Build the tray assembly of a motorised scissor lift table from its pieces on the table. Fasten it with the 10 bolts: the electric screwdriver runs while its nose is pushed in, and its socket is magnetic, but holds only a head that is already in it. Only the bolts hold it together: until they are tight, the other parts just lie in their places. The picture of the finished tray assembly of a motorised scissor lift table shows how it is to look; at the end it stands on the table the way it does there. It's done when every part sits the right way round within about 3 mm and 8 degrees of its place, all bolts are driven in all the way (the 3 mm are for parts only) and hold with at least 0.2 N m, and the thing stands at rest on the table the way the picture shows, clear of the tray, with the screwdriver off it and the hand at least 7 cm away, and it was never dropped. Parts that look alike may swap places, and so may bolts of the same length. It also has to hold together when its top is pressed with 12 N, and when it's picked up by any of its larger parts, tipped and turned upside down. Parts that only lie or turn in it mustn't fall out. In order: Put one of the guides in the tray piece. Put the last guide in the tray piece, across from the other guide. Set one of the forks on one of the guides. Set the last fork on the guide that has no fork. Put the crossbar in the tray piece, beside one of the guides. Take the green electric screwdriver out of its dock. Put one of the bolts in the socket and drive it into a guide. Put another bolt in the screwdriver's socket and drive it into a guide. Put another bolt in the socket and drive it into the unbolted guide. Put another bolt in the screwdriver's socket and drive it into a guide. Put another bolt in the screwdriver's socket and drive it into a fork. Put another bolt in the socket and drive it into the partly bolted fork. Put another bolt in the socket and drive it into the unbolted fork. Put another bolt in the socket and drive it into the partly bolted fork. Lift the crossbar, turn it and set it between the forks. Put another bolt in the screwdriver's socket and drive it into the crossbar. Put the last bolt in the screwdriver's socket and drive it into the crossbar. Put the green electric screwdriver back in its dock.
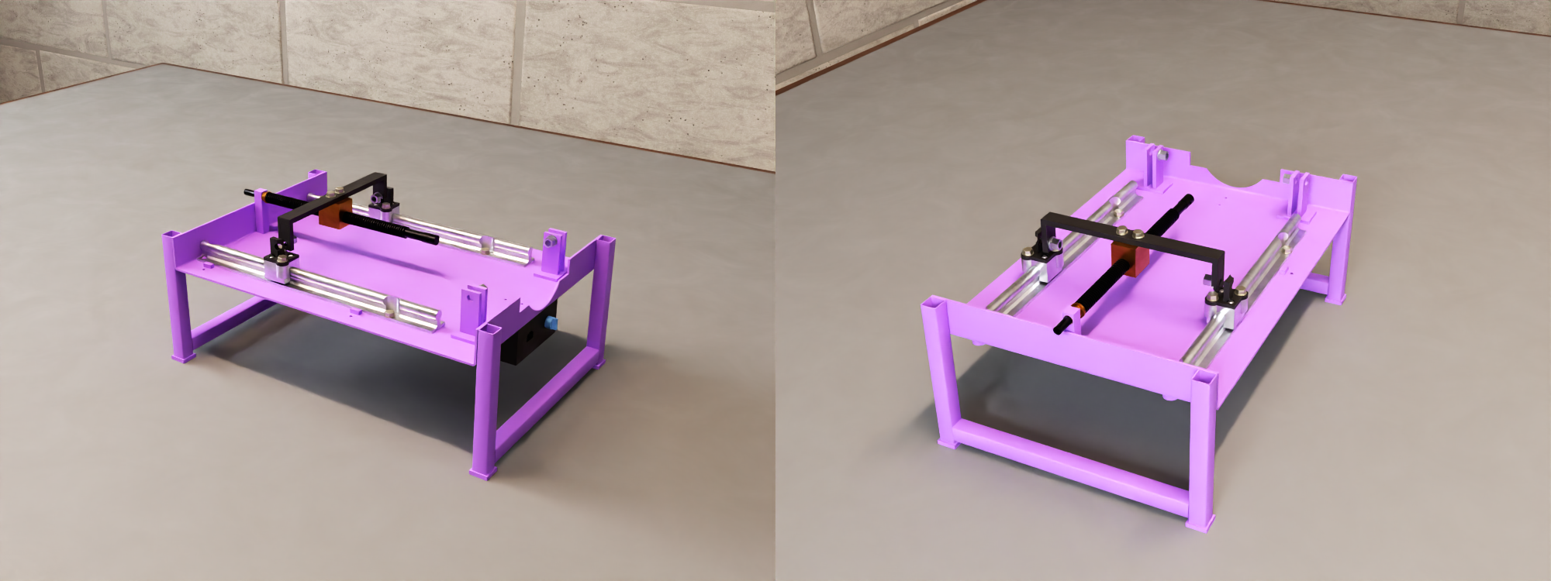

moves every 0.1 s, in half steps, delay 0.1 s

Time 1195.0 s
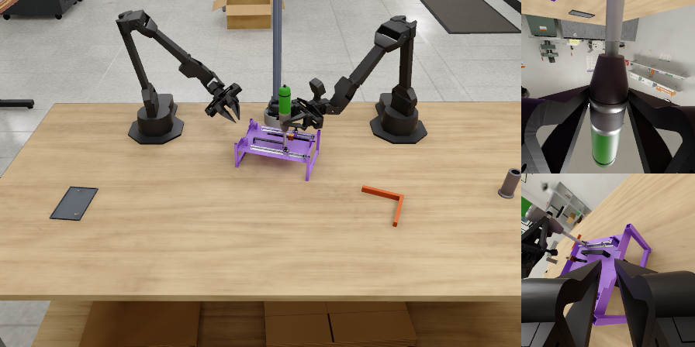C539 R475706574550541423426566487015 L516688542416496446555494416036

hold
hold
hold
hold
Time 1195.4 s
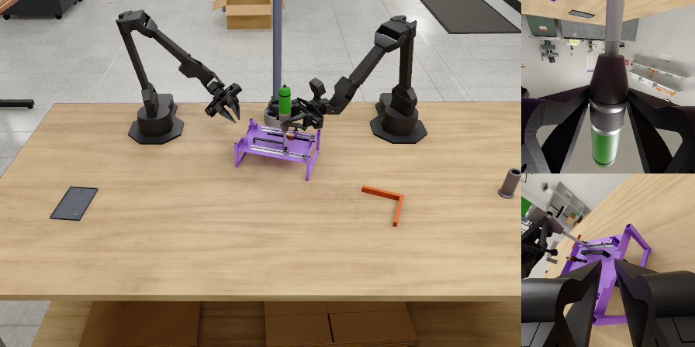C539 R475706574550541423426566487015 L516688542416496446555494416036

hold
hold
hold
hold
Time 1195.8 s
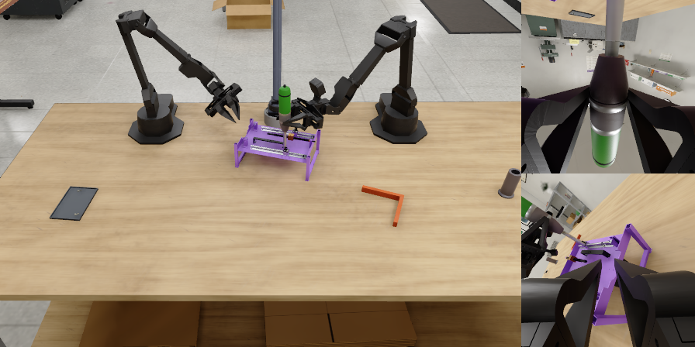C539 R475706574550541423426566487015 L516688542416496446555494416036

hold
hold
hold
hold
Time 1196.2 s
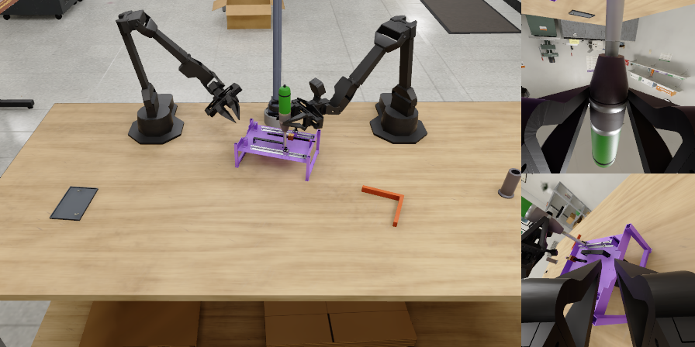C539 R475706574550541423426566487015 L516688542416496446555494416036

hold
hold
hold
hold
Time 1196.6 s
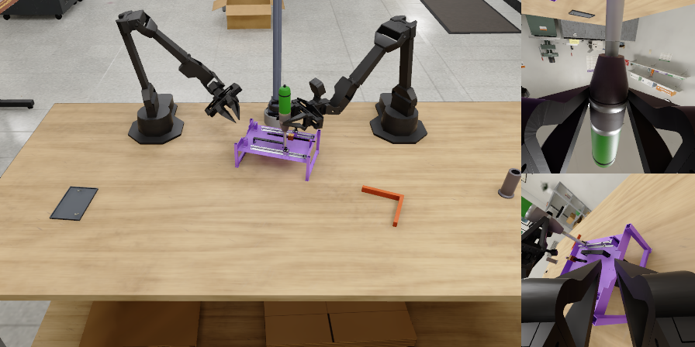C539 R475706574550541423426566487015 L516688542416496446555494416036

hold
hold
hold
hold
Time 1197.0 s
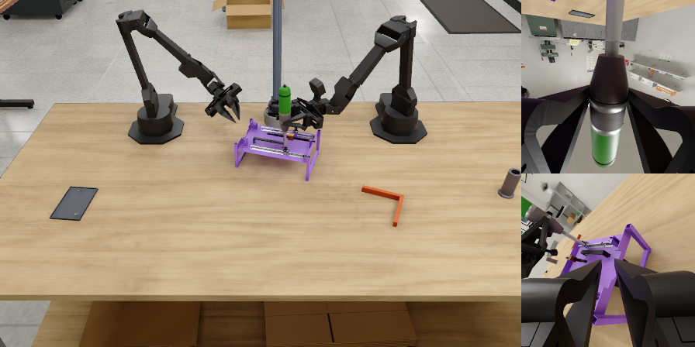C539 R475706574550541423426566487015 L516688542416496446555494416036

hold
hold
hold
hold
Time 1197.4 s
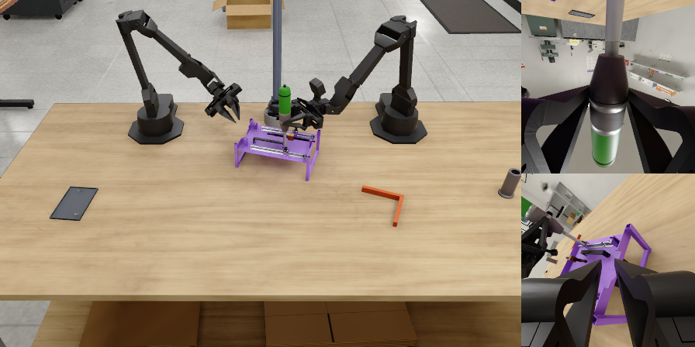C539 R475706574550541423426566487015 L516688542416496446555494416036

hold
hold
hold
hold
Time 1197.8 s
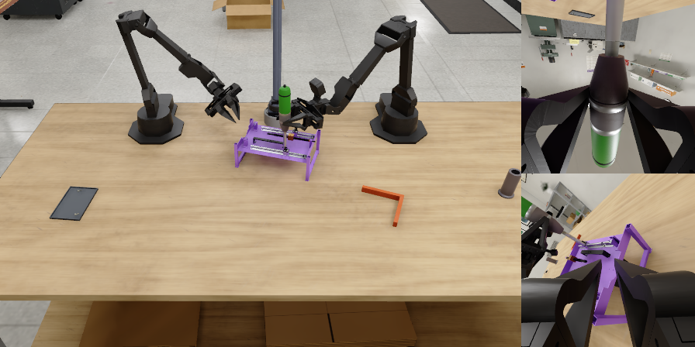C539 R475706574550541423426566487015 L516688542416496446555494416036

hold
hold
hold
L504468502496500506500
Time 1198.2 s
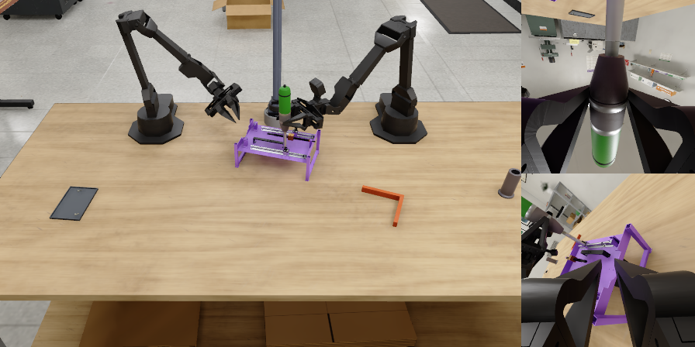C539 R475706574550541423426566487015 L516688542416496446555494416036

L510404506489500518500
L512386506487500522500
hold
L508420504489500516500
